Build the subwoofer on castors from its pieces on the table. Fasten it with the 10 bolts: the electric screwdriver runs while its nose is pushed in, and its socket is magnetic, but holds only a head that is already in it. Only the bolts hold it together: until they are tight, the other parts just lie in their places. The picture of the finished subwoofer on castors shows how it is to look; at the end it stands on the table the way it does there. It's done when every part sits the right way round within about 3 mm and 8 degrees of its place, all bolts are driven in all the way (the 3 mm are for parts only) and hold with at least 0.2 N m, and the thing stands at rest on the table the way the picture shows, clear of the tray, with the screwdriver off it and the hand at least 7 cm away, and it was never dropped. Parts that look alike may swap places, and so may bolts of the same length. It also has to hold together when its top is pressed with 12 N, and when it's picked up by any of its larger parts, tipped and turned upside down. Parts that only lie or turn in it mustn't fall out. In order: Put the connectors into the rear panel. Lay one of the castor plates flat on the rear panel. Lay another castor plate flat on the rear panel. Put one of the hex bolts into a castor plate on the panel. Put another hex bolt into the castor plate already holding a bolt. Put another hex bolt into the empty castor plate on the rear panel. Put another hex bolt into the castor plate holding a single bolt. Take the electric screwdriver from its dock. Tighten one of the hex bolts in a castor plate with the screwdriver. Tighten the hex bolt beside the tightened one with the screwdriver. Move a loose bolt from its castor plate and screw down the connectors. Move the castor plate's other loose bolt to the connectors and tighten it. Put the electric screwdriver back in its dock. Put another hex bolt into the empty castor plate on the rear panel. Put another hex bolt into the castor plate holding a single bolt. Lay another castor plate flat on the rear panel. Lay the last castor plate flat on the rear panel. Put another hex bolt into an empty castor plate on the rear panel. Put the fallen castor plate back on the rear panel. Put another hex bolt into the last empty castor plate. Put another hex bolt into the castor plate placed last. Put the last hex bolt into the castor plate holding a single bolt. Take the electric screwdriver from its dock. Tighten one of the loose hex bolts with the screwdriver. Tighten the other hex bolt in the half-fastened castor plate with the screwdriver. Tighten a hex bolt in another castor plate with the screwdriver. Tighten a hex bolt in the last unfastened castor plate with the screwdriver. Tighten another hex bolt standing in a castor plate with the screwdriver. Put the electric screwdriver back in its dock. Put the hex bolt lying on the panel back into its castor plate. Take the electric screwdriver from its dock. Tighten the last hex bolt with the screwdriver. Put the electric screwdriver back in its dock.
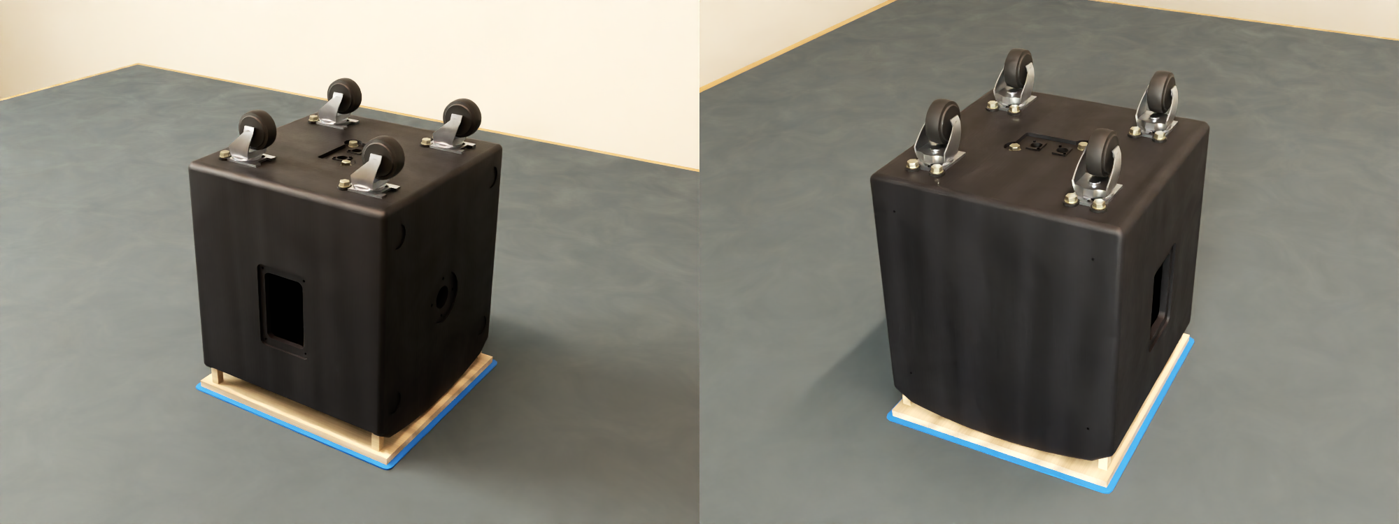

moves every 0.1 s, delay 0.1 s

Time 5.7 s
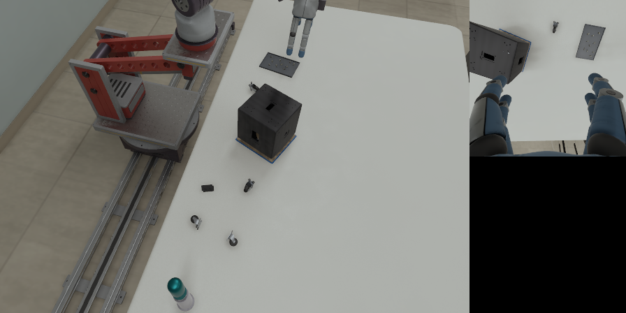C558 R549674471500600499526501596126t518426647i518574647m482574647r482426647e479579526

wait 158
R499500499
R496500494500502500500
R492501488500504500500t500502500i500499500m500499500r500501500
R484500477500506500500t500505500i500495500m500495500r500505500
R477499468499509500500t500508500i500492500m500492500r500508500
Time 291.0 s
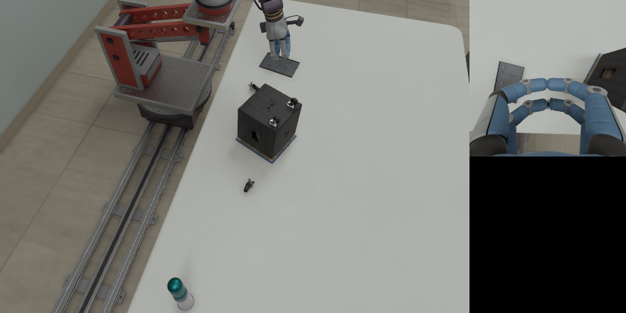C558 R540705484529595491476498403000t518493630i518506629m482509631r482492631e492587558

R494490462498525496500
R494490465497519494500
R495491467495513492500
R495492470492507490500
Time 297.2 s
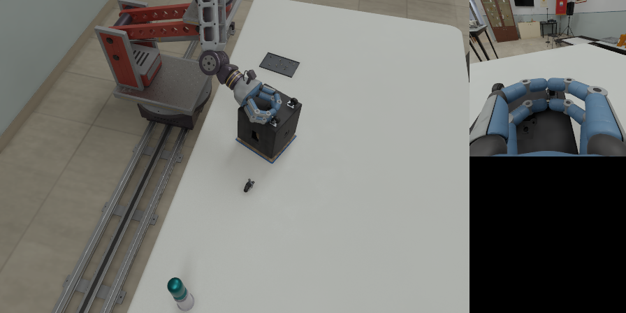C558 R529701414575528440437500422000t518493629i518507630m482509631r482491630e478617518

hold
hold
hold
hold
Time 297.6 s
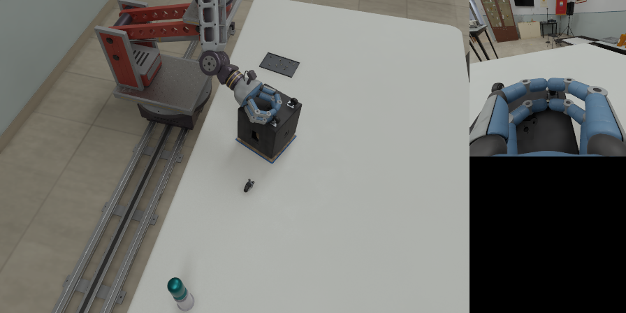C558 R530702415575528440437500422000t518493629i518507630m482509631r482491630e479617518

hold
hold
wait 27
R500501500
hold
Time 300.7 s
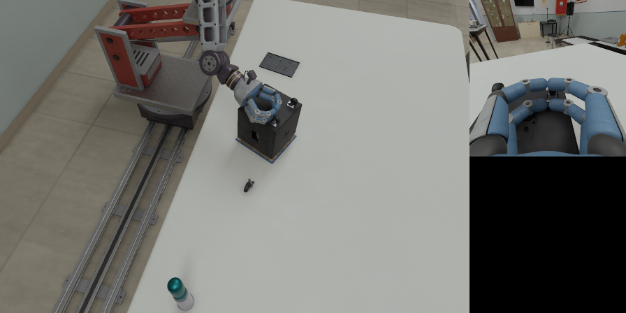C558 R530702415575528440437500422000t518493629i518507630m482509631r482491630e479617518

hold
hold
hold
hold
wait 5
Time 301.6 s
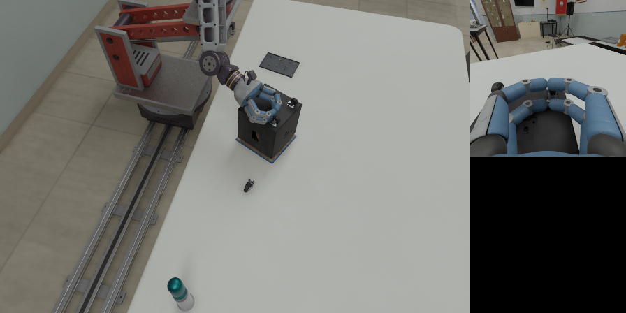C558 R530702415575528440437500422000t518493629i518507630m482509631r482491630e479617518

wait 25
R500501500
hold
hold
hold
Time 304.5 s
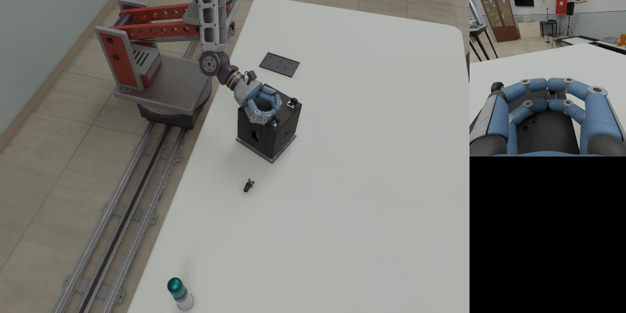C558 R530702415575528440437500422000t518493629i518507630m482509631r482491630e479617518

hold
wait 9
R500501500
hold
hold
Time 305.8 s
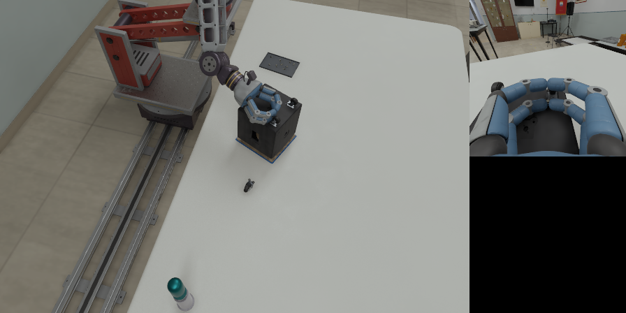C558 R530702415575528440437500422000t518493629i518507630m482509631r482491630e479617518

hold
hold
hold
hold
hold
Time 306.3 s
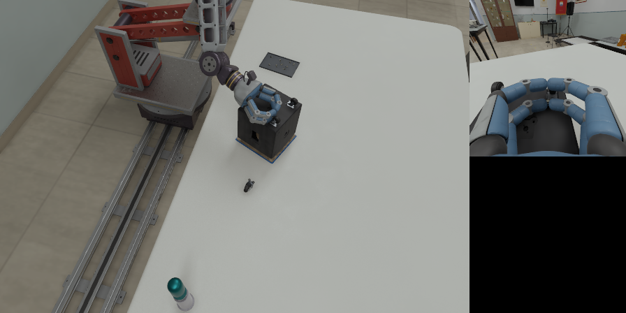C558 R530702415575528440437500422000t518493629i518507630m482509631r482491630e479617518

hold
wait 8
R499501500
hold
Rm500498499r500503499
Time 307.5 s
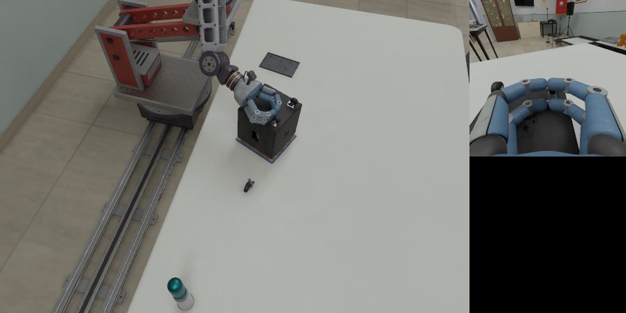C558 R529702415575528440437500422000t518493629i518507630m482509631r482491631e479617518

Rt500500501r500503499
Rt500499500i500501500m500500499r500501499
Rt500497501i500503501m500501500r500499500
Ri500504501m500502500r500498500
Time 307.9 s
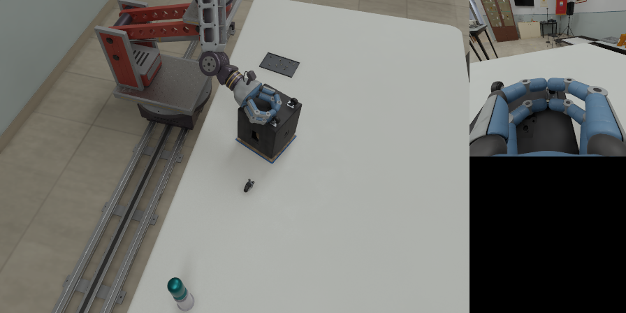C558 R529702415575528440437500422000t518492630i518507630m482509630r482491631e478617518

Rr500498500
Rt500499500m500503500
Rt500499500m500503501
hold
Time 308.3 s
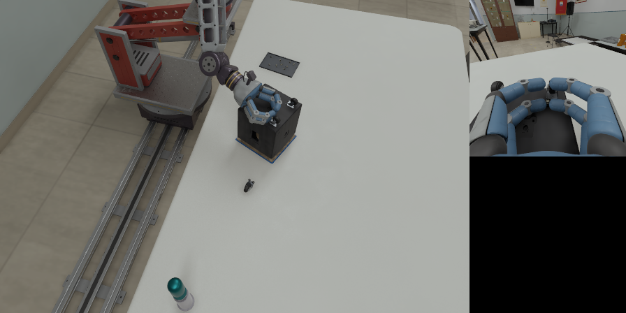C558 R529702415575528440437500422005t518490631i518511631m482510630r482489631e478617518

hold
hold
Rm500502501
hold
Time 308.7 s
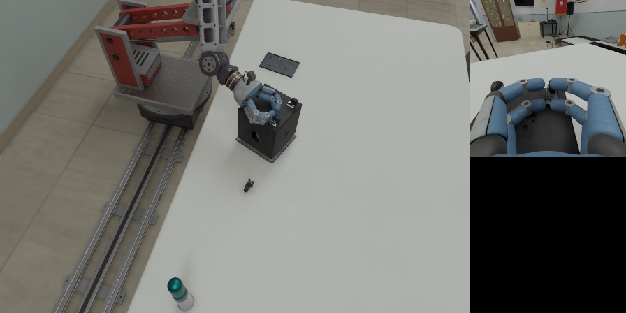C558 R529702415575528440437500422006t518489630i518511631m482511630r482489631e478617518

hold
hold
hold
hold
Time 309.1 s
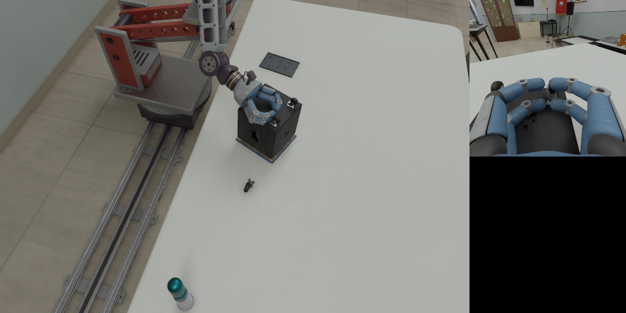C558 R529702415575528440437500422006t518489631i518511631m482511630r482489631e478617518

Rm500501501
hold
hold
hold
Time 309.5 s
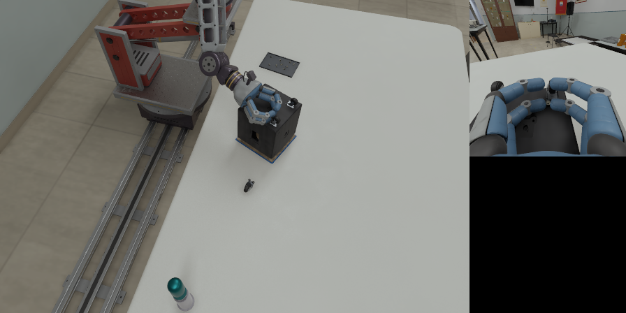C558 R529702415575528440437500422006t518489631i518511631m482511630r482489631e478617518

hold
hold
hold
hold
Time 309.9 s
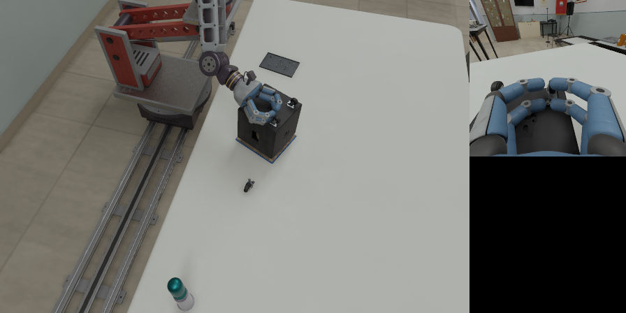C558 R529702415575528440437500422006t518489631i518511631m482511630r482489631e478617518

hold
hold
hold
hold
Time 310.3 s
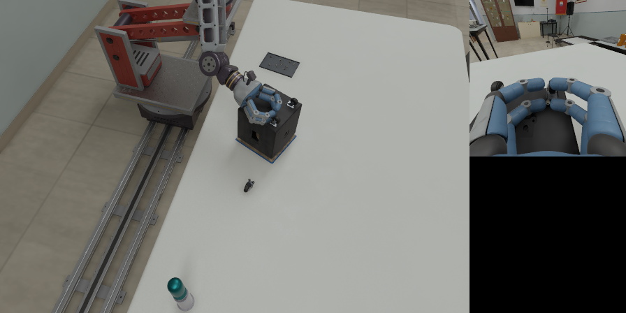C558 R529702415575528440437500422006t518489631i518511631m482511630r482489631e478617518

Rm500501502
hold
hold
Rm500501501
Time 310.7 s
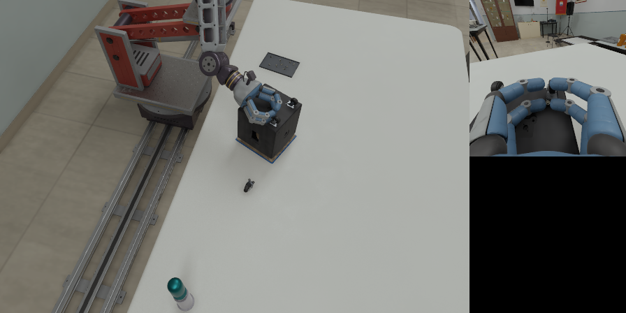C558 R529702415575528440437500422006t518489631i518511631m482511631r482489631e478617518

hold
Rm500501500
hold
hold
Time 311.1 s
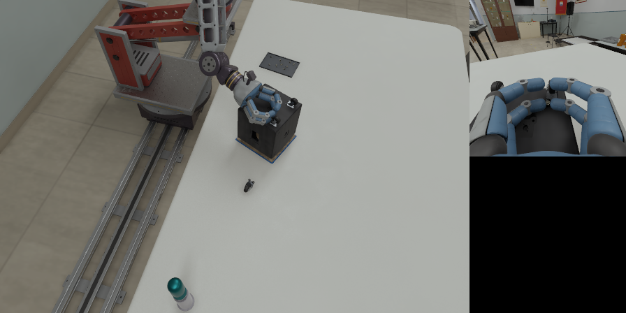C558 R529702415575528440437500422006t518489631i518511631m482511631r482489631e478617518

hold
Rm500500499
hold
hold
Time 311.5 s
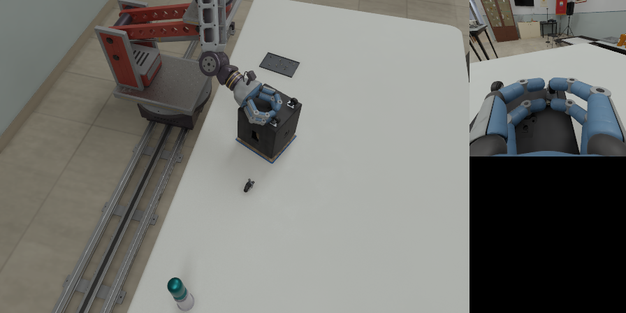C558 R529702415575528440437500422006t518489631i518511631m482512631r482489631e478617518

hold
hold
hold
hold
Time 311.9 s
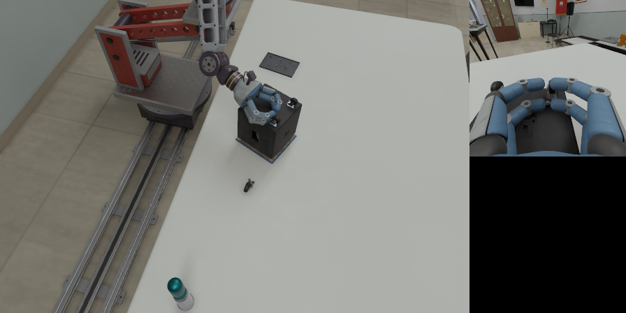C558 R529702415575528440437500422006t518489631i518511631m482512630r482489631e478617518

Rm500499500
hold
hold
hold
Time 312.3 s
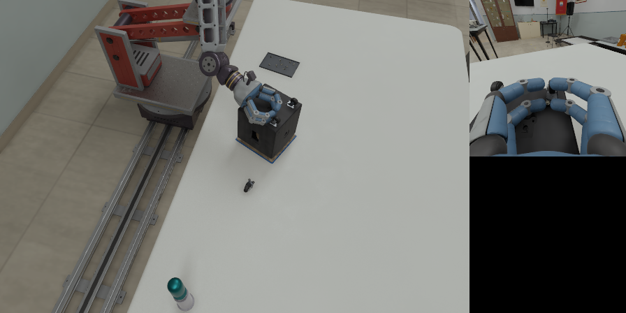C558 R529702415575528440437500422006t518489631i518511631m482511631r482489631e478617518

hold
hold
hold
hold
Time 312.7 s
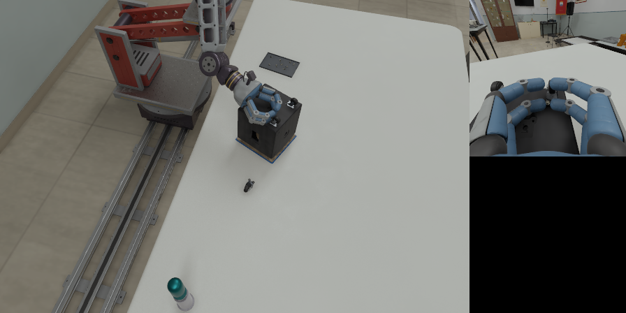C558 R529702415575528440437500422006t518489631i518511631m482511631r482489631e478617518

hold
hold
Rm500499500
hold
hold
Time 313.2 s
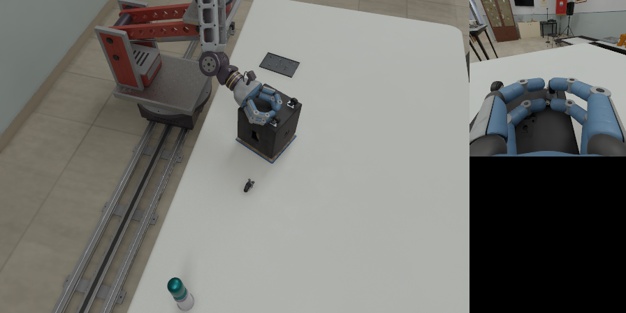C558 R529702415575528440437500422006t518489631i518511631m482511631r482489631e478617518

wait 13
Rm500498499
hold
hold
Rm500499500
R500500500
R500497500
R500493501500499500500
R501488505500497502500m500501500
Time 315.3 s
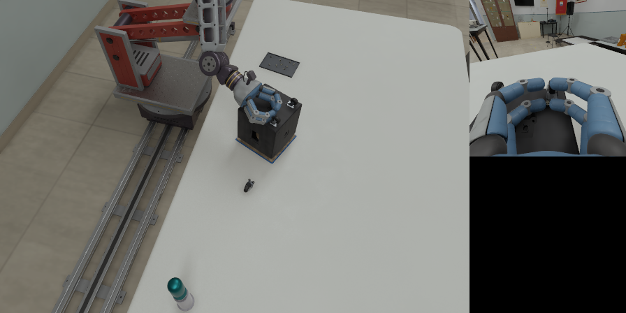C558 R529702415575528440437500422006t518489631i518511631m482510630r482489631e478617518

R503486512500494504500m500502500
R505488523500489508500
R506491534500484512500
R509496545500480515500
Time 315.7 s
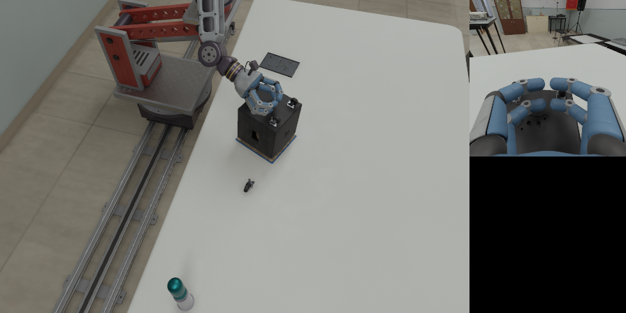C558 R531697422579534449447494415006t518489631i518511631m482511630r482489631e478612522

R512500552500477517500
R514503554499476517500
R513505553499475517500
R511507553498474517500
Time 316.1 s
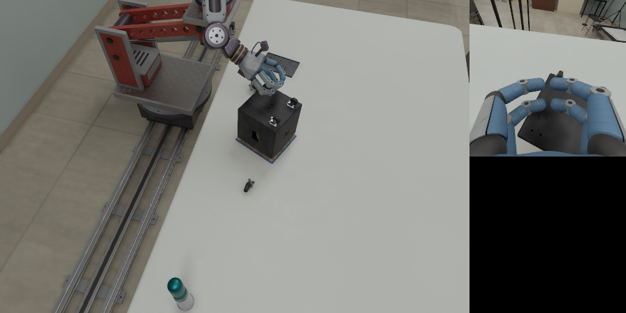C558 R535698444581552473478484404006t518489631i518511631m482512630r482489631e479604531

R509509554497474517500
R510510554497474516500
R510511555497473515500
R509511554496473514500
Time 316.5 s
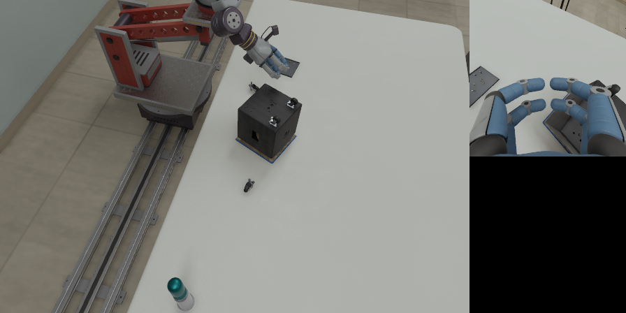C558 R539702467572570498518479404006t518489631i518511631m482512630r482489631e482598538

R509512553496473514500
R510512550496474513500
R510512547496474512500
R509514546495474511500
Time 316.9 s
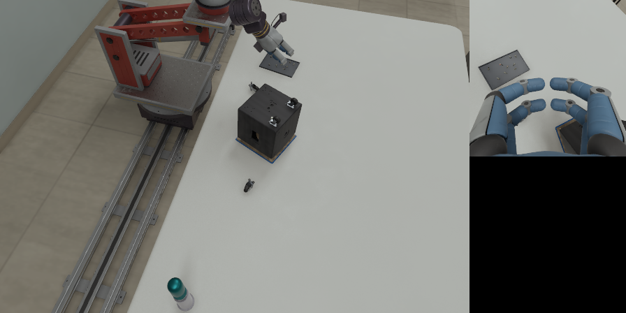C558 R542707489554582517556479420006t518489631i518511631m482512630r482489631e488593546

R509517547495473511500
R508522546494472511500
R507529544494471511500
R505534542494471510500
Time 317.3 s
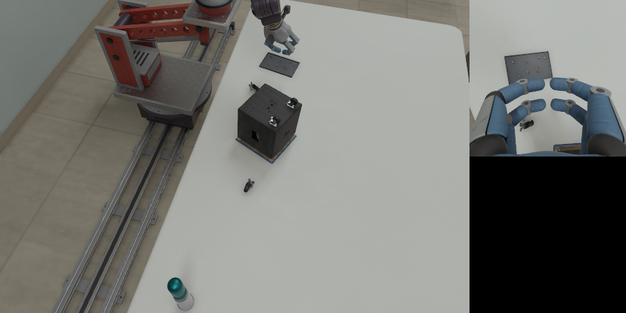C558 R544716508532591526585485449006t518489631i518511631m482512630r482489631e495591552

R504537541494471509500
R502537539494471508500
R502537536495472508500
R501534531496476506500
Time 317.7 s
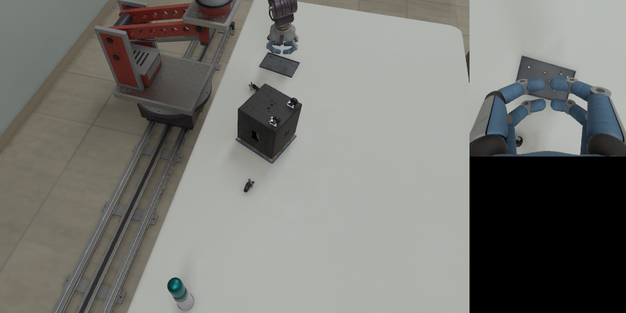C558 R545731525509596526599494490006t518489631i518511631m482512630r482489631e506593553

R501531524496481505500
R500525516497488503500
R501520509499494501500
R500514503500498500500
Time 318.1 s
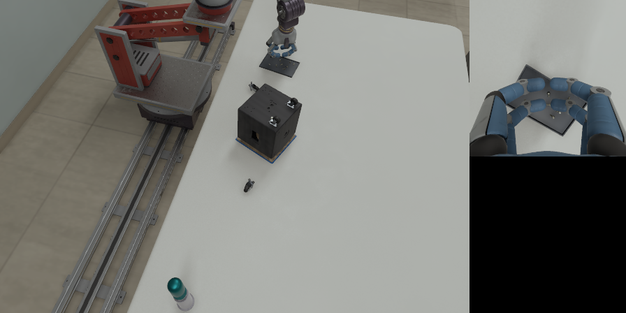C558 R545743534497597522599500514006t518489631i518511631m482512630r482489631e516598553

R500509501
R500504500
hold
hold
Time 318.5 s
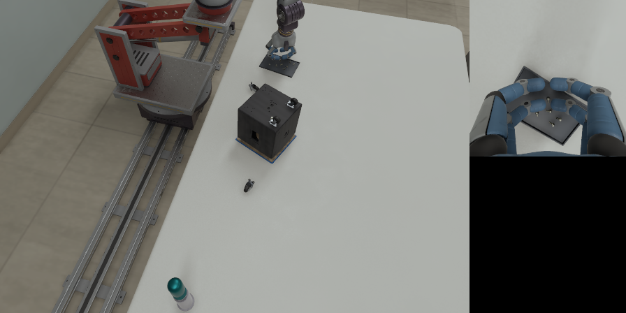C558 R545746534497597523599500515006t518489631i518511631m482512630r482489631e519601551

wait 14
R500502500
R500504500499500500500
R500505501
R500505501
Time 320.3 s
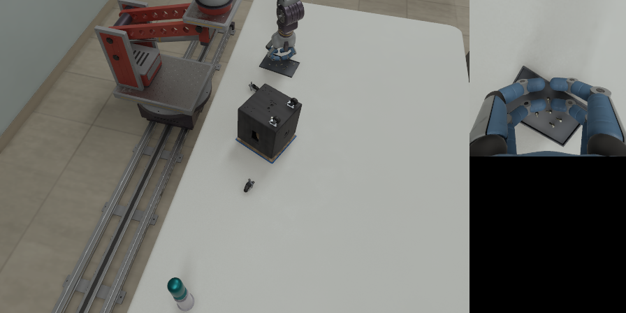C558 R545747534497598522599500515006t518489631i518511631m482512630r482489631e519601551

R500505500
R500504500
hold
R500501500
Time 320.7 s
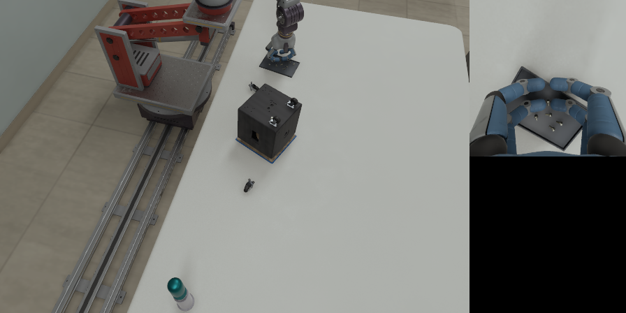C558 R545749534497598522599500515006t518489631i518511631m482512630r482489631e520602550

R500501500
hold
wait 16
R500500500500501500500
hold
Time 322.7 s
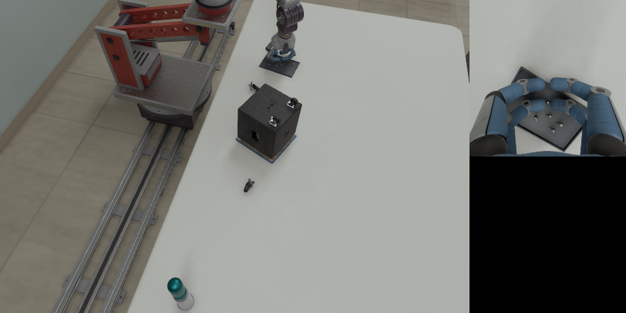C558 R545750534497598522599500515006t518489631i518511631m482512630r482489631e520602550

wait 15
Rt500504500i500496500m500496500r500504500
Rt500505500i500495500m500495500r500505500
Rt500505500i500495500r500505500
Rt500504500i500495500m500501500r500501500
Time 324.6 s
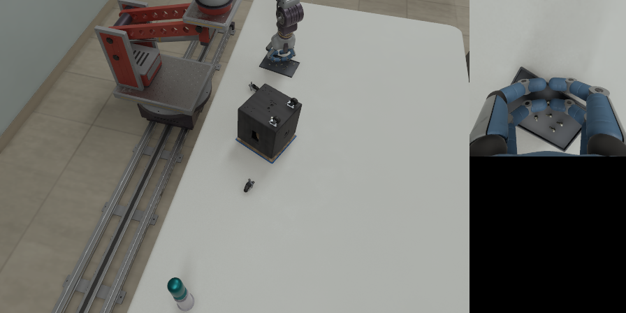C558 R545750534497598522599500514001t518492631i518509631m482509631r482491631e520602550

Rt500500499i500499498m500498498r500502498
Rt500499499i500499498
hold
hold
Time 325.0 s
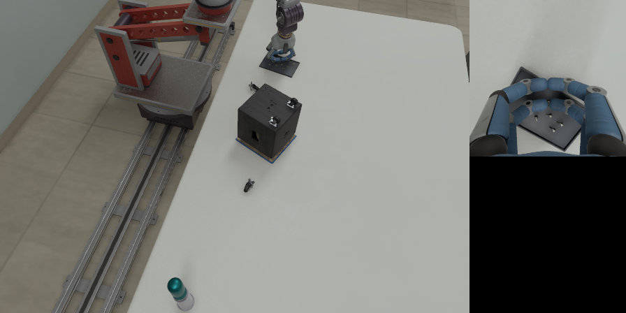C558 R545750534497598522599500514000t518493630i518507630m482510631r482492631e520602550

hold
hold
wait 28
R500499500t500502499i500497499m500495498r500504498
R500495500i500497499r500505498
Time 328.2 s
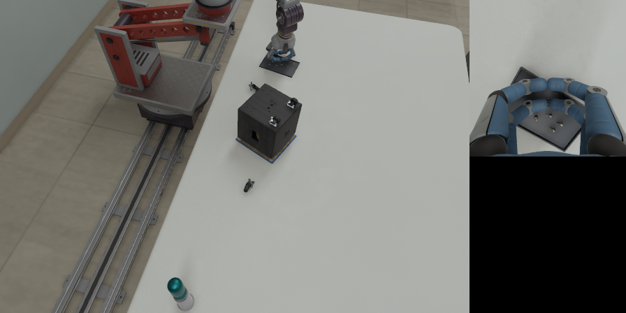C558 R545750534497598522599500514000t518492630i518507630m482510630r482492631e520602550

R500489499500501500500i500497498
R500482497500502500500r500505497
R500475493501506499500m500495497
R500468487503511499500
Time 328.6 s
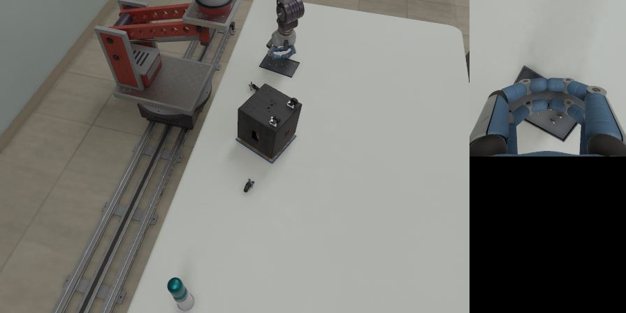C558 R545744534498598522599500512000t518493630i518506629m482509631r482492631e518600552

R500463480504516498500
R499459473505521497500
R498457469506523497500
R497457468507524496500
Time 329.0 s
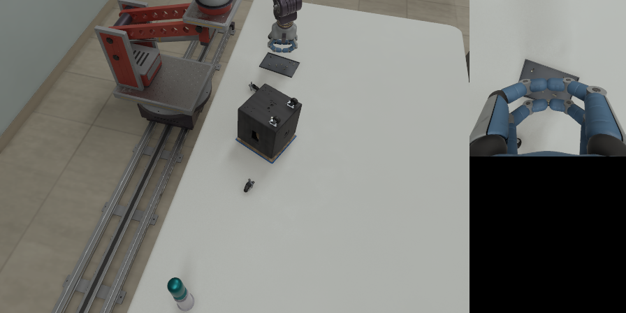C558 R545728525507596527599496486000t518493630i518506629m482509631r482492631e508594555

R497457468508523495500
R497457466508523494500
R497460464508522494500
R495464461508522493500
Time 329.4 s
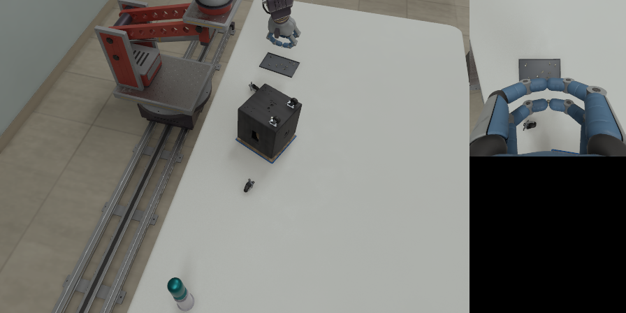C558 R544710511524592532588493454000t518493630i518506629m482509631r482492631e498590555

R493470458508521493500
R491476454508520492500
R492482452508519491500
R493488451507518491500
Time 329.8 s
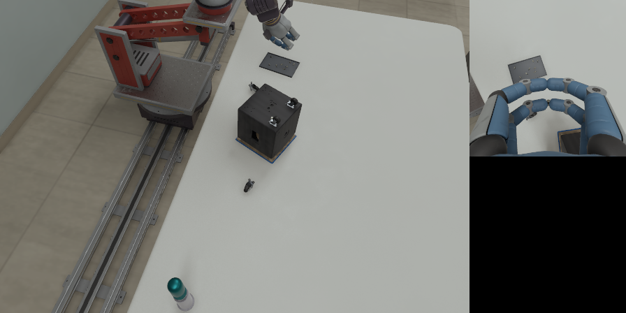C558 R542697493543584532570492429000t518493630i518506629m482509631r482492631e492592549

R493490451507517491500
R492488449507517490500
R490487446507517489500
R488488444506516488500
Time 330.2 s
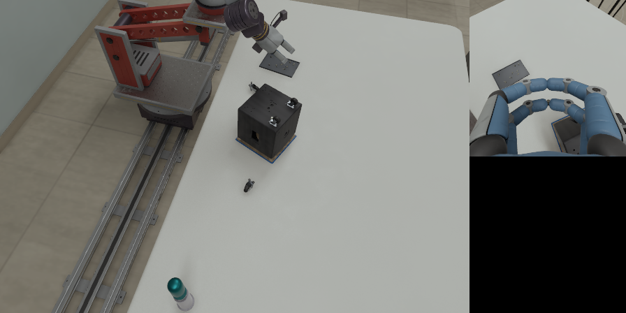C558 R540692472561574528549493413000t518493630i518506629m482509631r482492631e487599537

R487491444506515487500
R487492446506515487500
R488497449506514487500
R488503450505513486500
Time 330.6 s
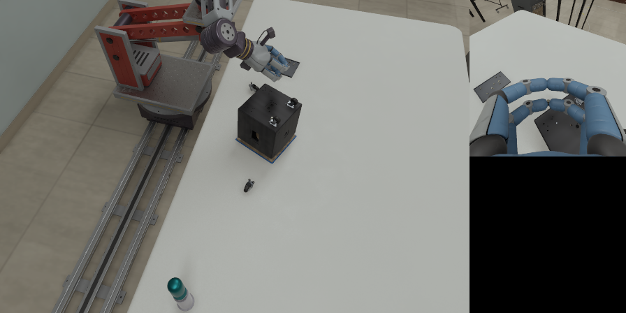C558 R535687449578559519528495404000t518493630i518506629m482509631r482492631e480610524

R489511450504512485500
R488517451504511485500
R489520453503510486500
R489520457503509487500
